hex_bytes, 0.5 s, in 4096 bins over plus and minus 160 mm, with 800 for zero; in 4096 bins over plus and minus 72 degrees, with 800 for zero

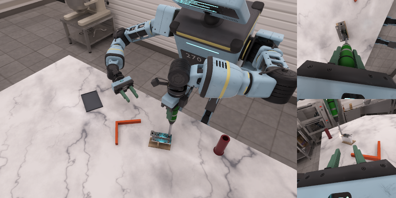R -78 686 686, 56 17 -81, -82 4 -56, 40. L 102 581 492, -1 100 1, 64 0 77, 35. Base. Camera 798, 1 71 70, 100 -1 0

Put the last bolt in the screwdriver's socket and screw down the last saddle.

800800800800800800A1D7FE7FF87E800800800FFB800800800
